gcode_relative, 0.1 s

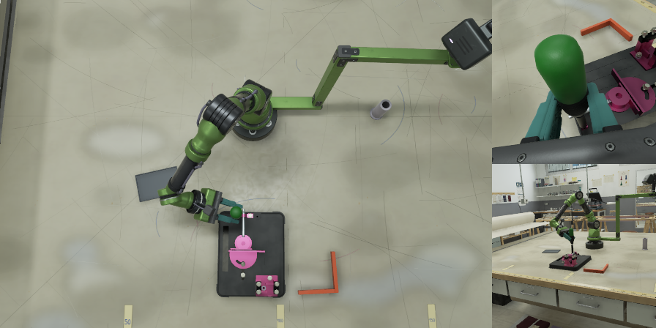R 349 -57 156, 20 82 -53, 97 -24 0, 36. Camera 417 -34 1364, -18 1 -98, 0 100 1

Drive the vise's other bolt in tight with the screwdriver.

G91 G1 X-0.2 Y-0.2 Z-0.4 A0.0 B0.0 C0.0 S20.3
